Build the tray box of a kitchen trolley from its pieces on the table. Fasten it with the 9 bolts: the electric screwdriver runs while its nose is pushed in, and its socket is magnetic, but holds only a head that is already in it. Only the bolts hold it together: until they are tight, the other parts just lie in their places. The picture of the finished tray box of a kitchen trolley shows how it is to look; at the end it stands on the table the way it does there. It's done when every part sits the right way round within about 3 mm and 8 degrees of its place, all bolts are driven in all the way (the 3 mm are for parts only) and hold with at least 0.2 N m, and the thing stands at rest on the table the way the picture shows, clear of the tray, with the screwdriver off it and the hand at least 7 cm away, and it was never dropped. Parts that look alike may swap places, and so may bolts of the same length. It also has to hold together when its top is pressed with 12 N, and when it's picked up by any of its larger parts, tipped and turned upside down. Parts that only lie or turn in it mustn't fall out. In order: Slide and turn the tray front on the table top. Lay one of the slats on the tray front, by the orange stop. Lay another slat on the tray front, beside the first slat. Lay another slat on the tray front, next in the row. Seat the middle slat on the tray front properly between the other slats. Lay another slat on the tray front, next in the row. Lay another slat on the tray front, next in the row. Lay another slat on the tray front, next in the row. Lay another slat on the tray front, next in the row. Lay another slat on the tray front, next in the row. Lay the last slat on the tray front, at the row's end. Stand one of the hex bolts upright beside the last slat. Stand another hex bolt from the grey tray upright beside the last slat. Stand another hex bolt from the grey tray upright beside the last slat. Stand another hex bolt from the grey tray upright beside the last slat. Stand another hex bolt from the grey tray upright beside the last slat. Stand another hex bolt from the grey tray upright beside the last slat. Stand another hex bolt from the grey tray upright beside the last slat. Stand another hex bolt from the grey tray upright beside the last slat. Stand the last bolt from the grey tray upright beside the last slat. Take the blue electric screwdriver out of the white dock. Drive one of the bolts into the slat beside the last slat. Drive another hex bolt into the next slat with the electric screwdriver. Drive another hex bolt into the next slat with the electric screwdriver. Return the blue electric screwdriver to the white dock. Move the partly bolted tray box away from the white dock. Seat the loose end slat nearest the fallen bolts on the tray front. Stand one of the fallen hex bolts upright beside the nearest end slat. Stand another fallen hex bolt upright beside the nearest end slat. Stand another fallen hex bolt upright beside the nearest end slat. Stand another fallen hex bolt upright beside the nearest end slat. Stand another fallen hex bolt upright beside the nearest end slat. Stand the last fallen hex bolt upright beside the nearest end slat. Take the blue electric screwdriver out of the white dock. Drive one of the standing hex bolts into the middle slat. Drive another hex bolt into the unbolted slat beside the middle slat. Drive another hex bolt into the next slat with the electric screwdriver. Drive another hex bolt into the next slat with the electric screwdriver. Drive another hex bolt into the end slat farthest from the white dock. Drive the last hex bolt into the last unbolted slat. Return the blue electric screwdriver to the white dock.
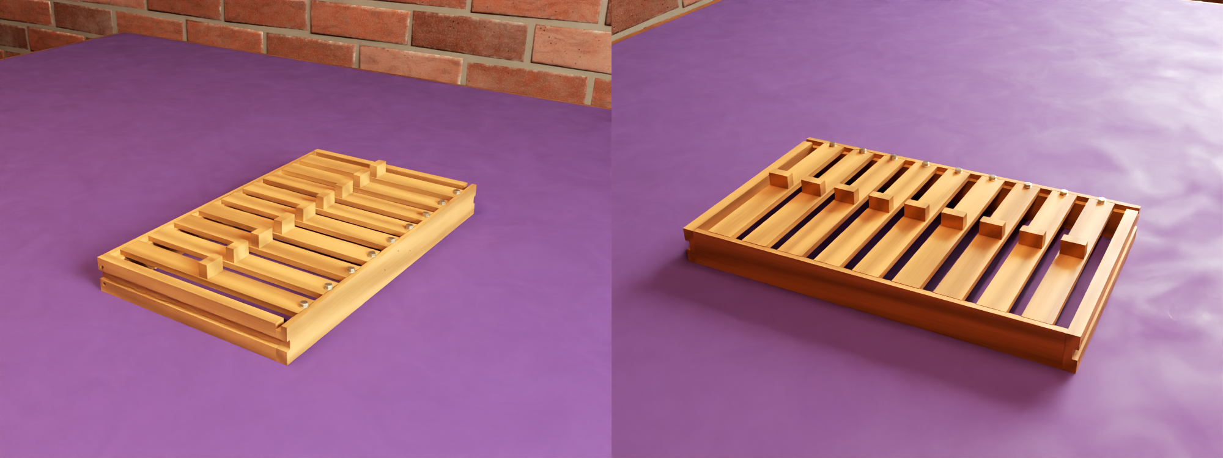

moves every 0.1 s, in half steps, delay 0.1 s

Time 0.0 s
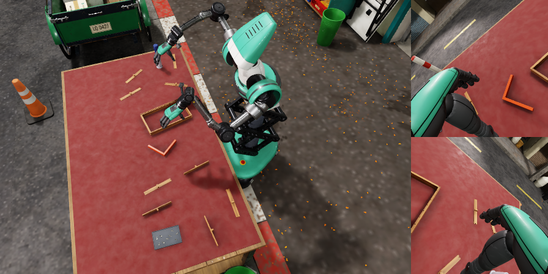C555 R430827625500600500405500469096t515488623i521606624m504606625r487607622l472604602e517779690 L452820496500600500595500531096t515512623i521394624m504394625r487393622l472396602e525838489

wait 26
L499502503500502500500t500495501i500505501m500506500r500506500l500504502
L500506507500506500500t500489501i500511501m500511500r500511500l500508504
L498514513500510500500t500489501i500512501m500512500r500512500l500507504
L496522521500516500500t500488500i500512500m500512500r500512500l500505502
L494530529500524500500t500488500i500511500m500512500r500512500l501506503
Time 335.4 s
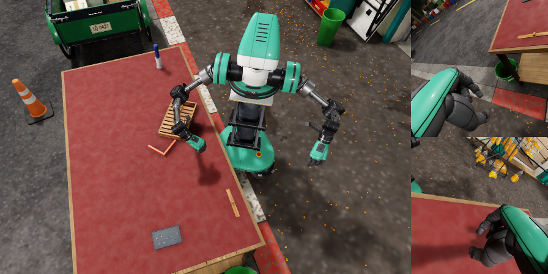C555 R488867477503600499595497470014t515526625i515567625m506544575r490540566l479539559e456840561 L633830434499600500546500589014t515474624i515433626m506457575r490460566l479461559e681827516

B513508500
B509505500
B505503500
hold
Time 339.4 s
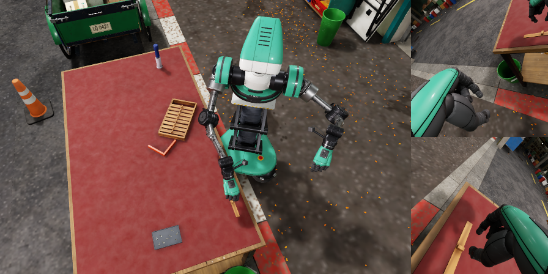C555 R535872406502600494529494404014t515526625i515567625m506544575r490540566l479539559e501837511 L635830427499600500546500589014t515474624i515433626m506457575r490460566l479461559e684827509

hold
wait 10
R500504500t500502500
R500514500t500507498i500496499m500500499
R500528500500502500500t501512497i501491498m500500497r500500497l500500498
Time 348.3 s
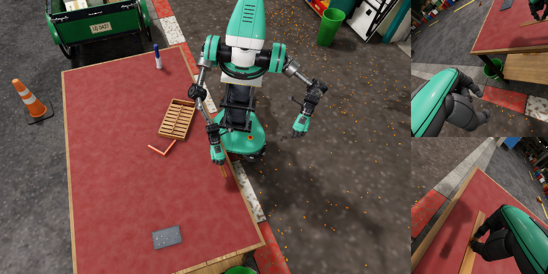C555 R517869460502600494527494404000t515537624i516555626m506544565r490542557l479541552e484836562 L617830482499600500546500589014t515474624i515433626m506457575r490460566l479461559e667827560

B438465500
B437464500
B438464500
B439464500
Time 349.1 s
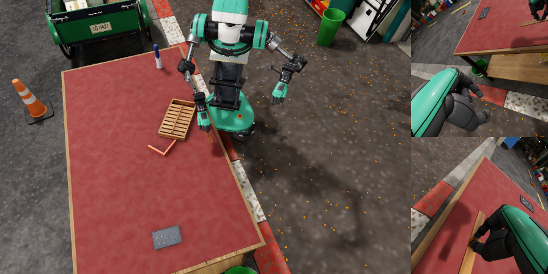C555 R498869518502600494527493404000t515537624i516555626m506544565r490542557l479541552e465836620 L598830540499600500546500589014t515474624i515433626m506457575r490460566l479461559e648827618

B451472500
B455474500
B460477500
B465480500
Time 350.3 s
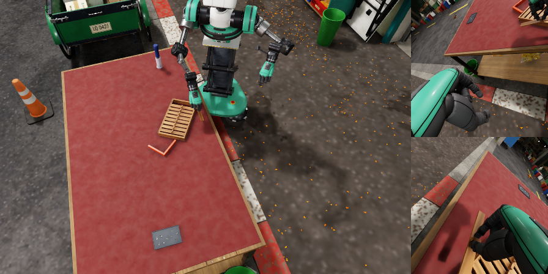C555 R485869557502600494527493404000t515537624i516555626m506544565r490542557l479541552e451836663 L585830579499600500546500589014t515474624i515433626m506457575r490460566l479461559e634827660

hold
Rt502507498
hold
hold
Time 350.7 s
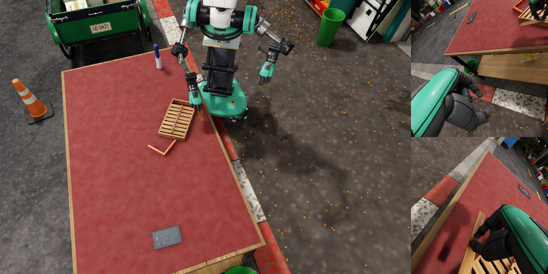C555 R485869557502600494527493404000t516537624i516555626m506544565r490542557l479541552e451836662 L585830579499600500546500589014t515474624i515433626m506457575r490460566l479461559e634827660

hold
Rt501508498
hold
hold
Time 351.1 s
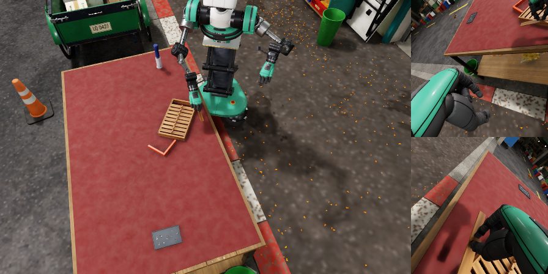C555 R485869557502600494527494404000t516537625i516555626m506544565r490542557l479541552e451836662 L585830579499600500546500589014t515474624i515433626m506457575r490460566l479461559e634827660

R498500504500496500500
R493500508500492500500
R486500515500486500500
R478500522500480500500
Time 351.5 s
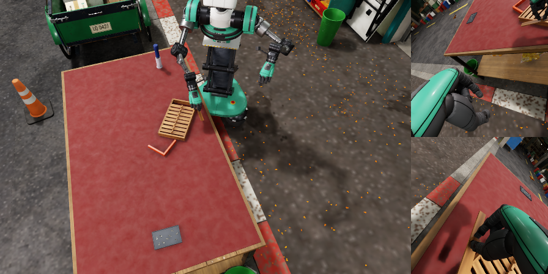C555 R484869558502600494531493405000t516537625i516555626m506544565r490542557l479541552e450836663 L585830579499600500546500589014t515474624i515433626m506457575r490460566l479461559e634827660

R473500529500472500500
R469500534500466500500
R465500536502464499500
R465500536502464499500
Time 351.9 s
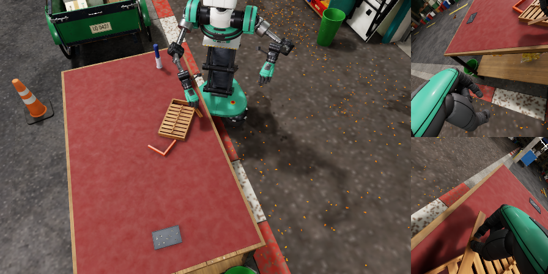C555 R478869565503600494551493414000t516537625i516555626m506544565r490542557l479541552e444839667 L585830579499600500546500589014t515474624i515433626m506457575r490460566l479461559e634827660

R465500536502464499500
R467500535500464500500
R467502535500464500500t500508497
R467502535502464499500
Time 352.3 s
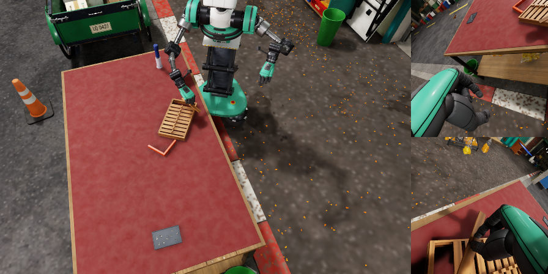C555 R471870572504600495572493431000t516537625i516555626m506544565r490542557l479541552e438839670 L585830579499600500546500589014t515474624i515433626m506457575r490460566l479461559e634827660

R465500536502466499500
R468500537502466499500
R467502535502464499500
R469502534502464499500
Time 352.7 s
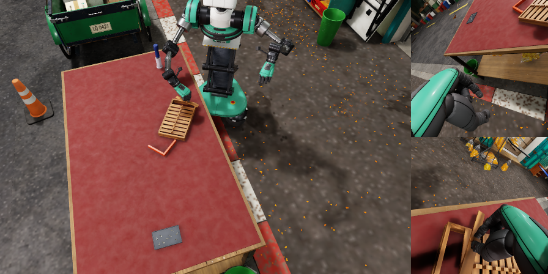C555 R464870580506600497587493452000t515537624i516555626m506544565r490542557l479541552e434839672 L585830579499600500546500589014t515474624i515433626m506457575r490460566l479461559e634827660

R471504530500466500500t501507498
R474510527500468500500
R481518520503478501500
R489526513
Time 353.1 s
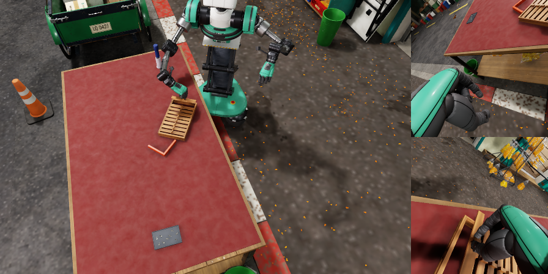C555 R458872586507600498596493475000t515537624i516555626m506544565r490542557l479541552e432837672 L585830579499600500546500589014t515474624i515433626m506457575r490460566l479461559e634827660

R494530506
R497528502
R500522500
R500516500
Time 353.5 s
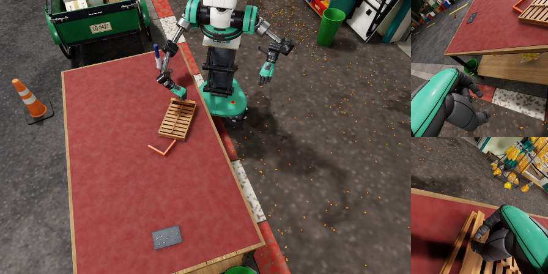C555 R457878588506600499597494476000t515537624i516555626m506544565r490542557l479541552e433838673 L585830579499600500546500589014t515474624i515433626m506457575r490460566l479461559e634827660

R500508500
hold
Rt502508498
hold
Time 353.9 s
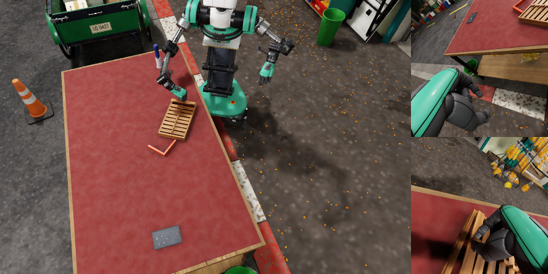C555 R457880588506600499597494476000t515537624i516555626m506544565r490542557l479541552e433839673 L585830579499600500546500589014t515474624i515433626m506457575r490460566l479461559e634827660

hold
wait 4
Rt501508498
hold
hold
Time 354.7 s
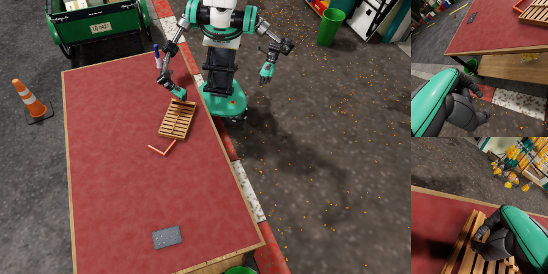C555 R457880588506600499597494476000t516537625i516555626m506544565r490542557l479541552e433839673 L585830579499600500546500589014t515474624i515433626m506457575r490460566l479461559e634827660

hold
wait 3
R501500502499500498500
R503504501496504493500
R504508500496506489500
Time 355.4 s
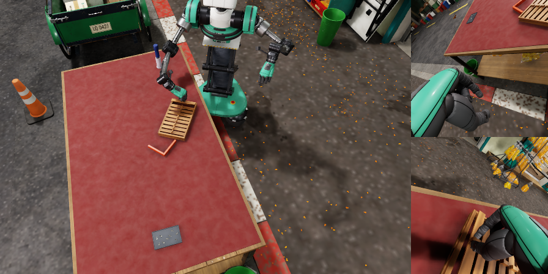C555 R457880588507600498597492476000t516537625i516555626m506544565r490542557l479541552e433839673 L585830579499600500546500589014t515474624i515433626m506457575r490460566l479461559e634827660

R503510501497504490500
R500508500
R500508500
R501508502
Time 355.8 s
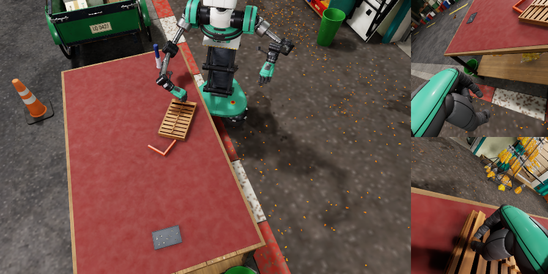C555 R458882587513599496596487474000t516537625i516555626m506544565r490542557l479541552e433842675 L585830579499600500546500589014t515474624i515433626m506457575r490460566l479461559e634827660

R501508502
R498506501
R498502501
R497500502
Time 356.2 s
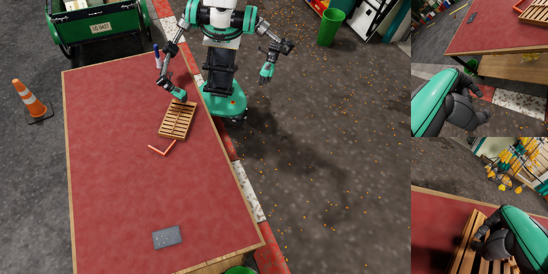C555 R458883588513599496596487474000t516537625i516556626m506544565r490542557l479541552e433842675 L585830579499600500546500589014t515474624i515433626m506457575r490460566l479461559e634827660

R494500501t500507497
R494500501
R498500501501500502500t500508497i501492497
R500502500502500503500t500505499
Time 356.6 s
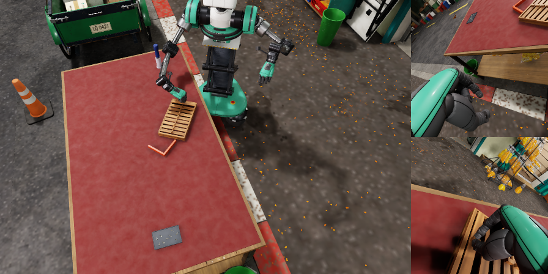C555 R457883588512599496596487474000t516541623i517554625m506544565r490542557l478541552e433842675 L585830579499600500546500589014t515474624i515433626m507457575r490460566l479461559e634827660

R502502499501500506500
R500504500501500506500
R500502500
R501502502
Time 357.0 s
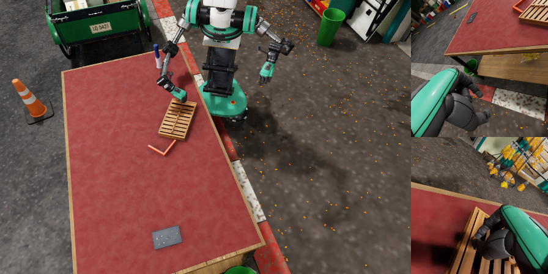C555 R457884588509600497596491473000t515541623i516553625m506544565r490542557l479541552e433842674 L585830579499600500546500589014t515474624i515433626m506457575r490460566l479461559e634827660

R503502501
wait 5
Ri501495498
hold
Ri501495499
R500500500
Rt501506498
hold
hold
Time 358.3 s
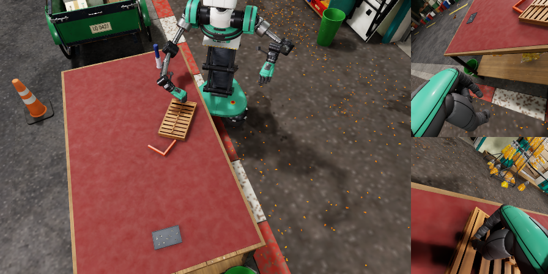C555 R457884588509600497596491473000t515541624i516553626m506544565r490542557l479541552e433842674 L585830579499600500546500589014t515474624i515433626m506457575r490460566l479461559e634827660

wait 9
Rt501504499i500496499
Rt500501500i500499500
Rt500499500i500501500
Rt500499500i500501500
Rt500498500i500502500
Rt500497500i500503500
Rt500493500i499507500m500500502r500499501l500500501
Rt500492500r500499505l500499504
R500500500t500491501m500497504r500498506l500499505
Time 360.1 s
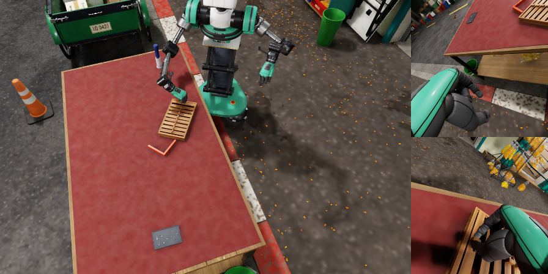C555 R457884588509600497596491474000t515537624i516557626m506544565r490542557l479541553e433842674 L585830579499600500546500589014t515474624i515433626m506457575r490460566l479461559e634827660

Rt500493501m500498505r500499506l500499504
Rt500494501l500499503
Rt500495501r500500502
Rm500500502r500500502
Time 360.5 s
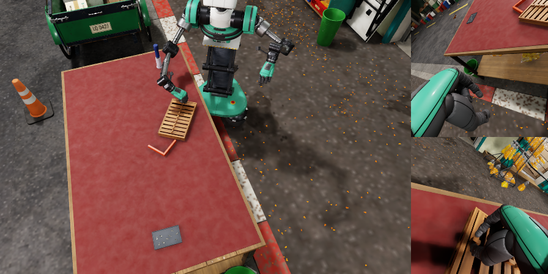C555 R457884588509600497596491474007t515530624i516561626m506542571r490540565l479539558e433842674 L585830579499600500546500589014t515474624i515433626m506457575r490460566l479461559e634827660

Rm500500502r500500501l500500501
hold
Rm500501501
R500500500m500501501
R500494500t500498501m500501501
R500484500t500492501i500506500m500501501
R498472501t500496500
R499456503t500500499
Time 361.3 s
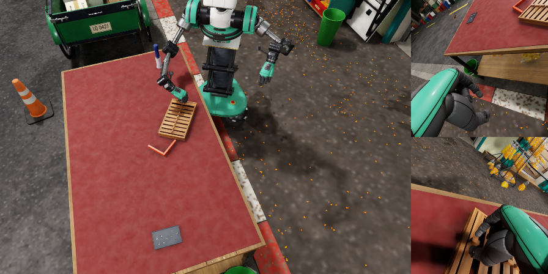C555 R457882587508600497596491474012t515526625i516563626m506543574r490540566l479539560e433841674 L585830579499600500546500589014t515474624i515433626m506457575r490460566l479461559e634827660

R500436500e485478497
R500432500
R501446502i499500500
R500468500
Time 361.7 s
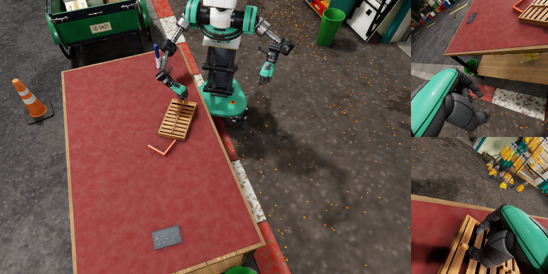C555 R457869588508600497596491474015t515526624i516567626m506544574r490540566l479539560e430837674 L585830579499600500546500589014t515474624i515433626m506457575r490460566l479461559e634827660

R500486500
R500496500
hold
hold
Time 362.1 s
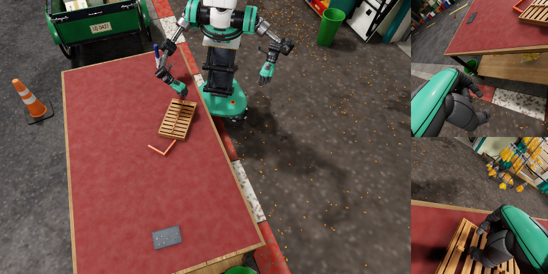C555 R457866588509600497596491474015t515526624i515567626m506544574r490540566l479539560e430836673 L585830579499600500546500589014t515474624i515433626m506457575r490460566l479461559e634827660

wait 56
B501501500
B503502500
B505503500
B507504500
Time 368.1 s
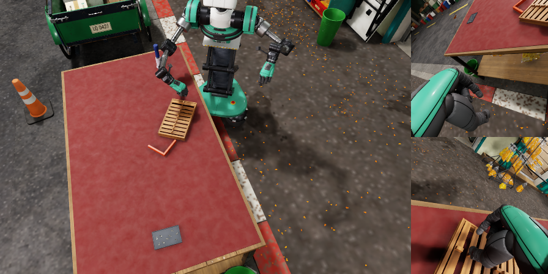C555 R457866587509600497596491474015t515526624i515567626m506544574r490540566l479539560e430836673 L586830578499600500546500589014t515474624i515433626m506457575r490460566l479461559e635827660

B508505500
B510505500
B512507500
B514508500
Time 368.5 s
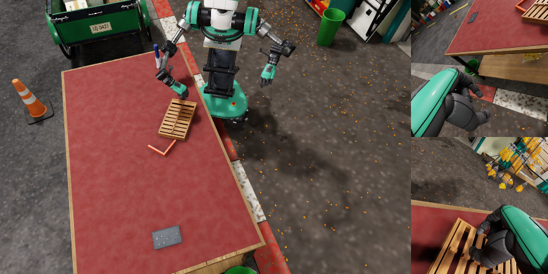C555 R459866583509600497596491474015t515526624i515567626m506544574r490540566l479539560e432836669 L587830574499600500546500589014t515474624i515433626m506457575r490460566l479461559e636827656

B516509500
B518510500
B519511500
B520512500
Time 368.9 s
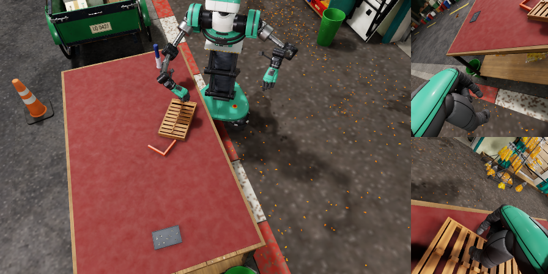C555 R461866575509600497596491473015t515526624i515567626m506544574r490540566l479539560e434836661 L590830566499600500546500589014t515474624i515433626m506457575r490460566l479461559e638827648

B522513500
B524514500
B526515500
B527515500
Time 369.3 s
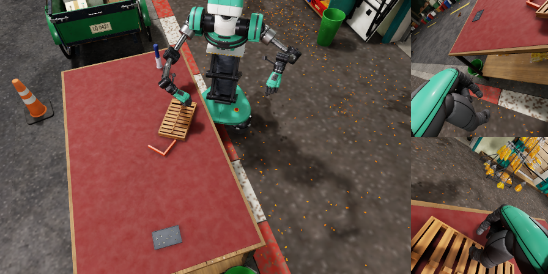C555 R465866564509600497596491474015t515526624i515567626m506544574r490540566l479539560e437836651 L593830555499600500546500589014t515474624i515433626m506457575r490460566l479461559e642827638

B528516500
B530517500
B531518500
B532519500
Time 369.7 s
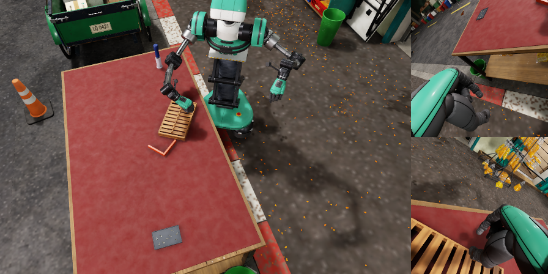C555 R469866550509600497596491474015t515526624i515567626m506544574r490540566l479539560e442836637 L597830541499600500546500589014t515474624i515433626m506457575r490460566l479461559e646827624

B534520500
B535520500
B535520500
B536521500
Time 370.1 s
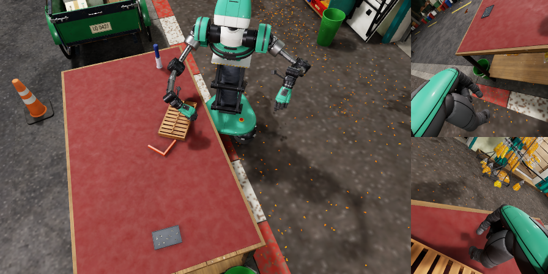C555 R475867534509600497596491474015t515526624i515567626m506544574r490540566l479539560e447836621 L603830525499600500546500589014t515474624i515433626m506457575r490460566l479461559e651827608

B538522500
B539522500
B539522500
B539523500
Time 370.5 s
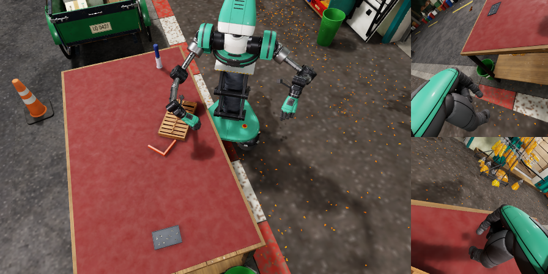C555 R481866516509600497596491474015t515526624i515567626m506544574r490540566l479539560e453836604 L609830507499600500546500589014t515474624i515433626m506457575r490460566l479461559e657827591

B540523500
B541523500
B541524500
B542525500
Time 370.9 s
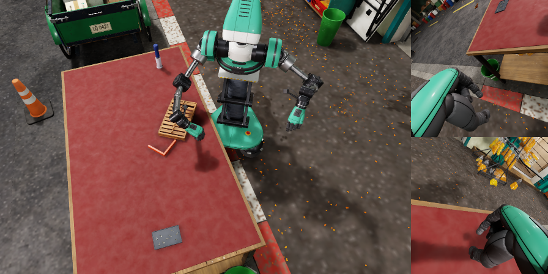C555 R487866497509600497596491474015t515526624i515567626m506544574r490540566l479539560e459836584 L615830488499600500546500589014t515474624i515433626m506457575r490460566l479461559e663827571

B542524500
B542524500
B542524500
B542525500
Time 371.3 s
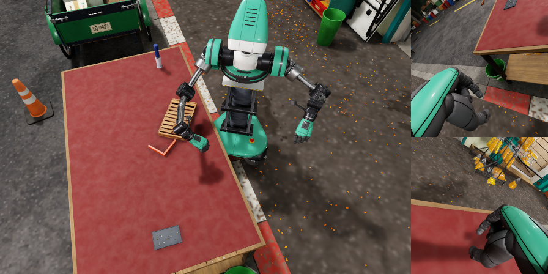C555 R493866476509600497596491474015t515526624i515567626m506544574r490540566l479539560e465836565 L621830468499600500546500589014t515474624i515433626m506457575r490460566l479461559e670827551

B542524500
B542524500
B542524500
B542524500
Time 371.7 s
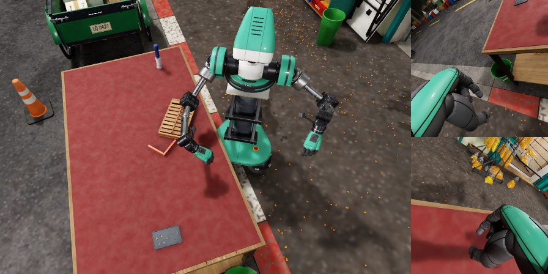C555 R500866454509600497596491473015t515526624i515567626m506544574r490540566l479539560e473836539 L629830445499600500546500589014t515474624i515433626m506457575r490460566l479461559e678827526

B541524500
B540524500
B540523500
B540523500
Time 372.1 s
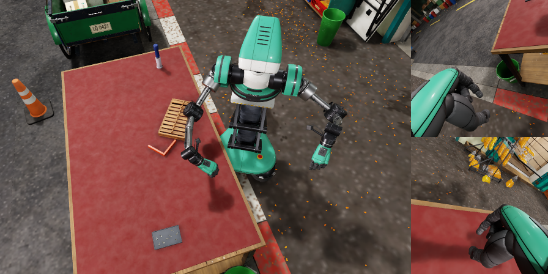C555 R506866437509600497596491474015t515526624i515567626m506544574r490540566l479539560e478836525 L634830428499600500546500589014t515474624i515433626m506457575r490460566l479461559e683827512

B539522500
B538522500
B537521500
B536521500
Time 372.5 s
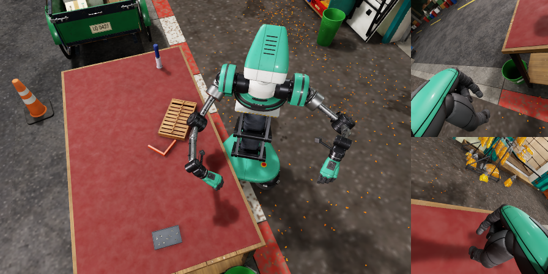C555 R512867418509600497596491474015t515526624i515567626m506544574r490540566l479539560e484836506 L640830409499600500546500589014t515474624i515433626m506457575r490460566l479461559e688827493

B535520500
B534520500
B533519500
B532518500
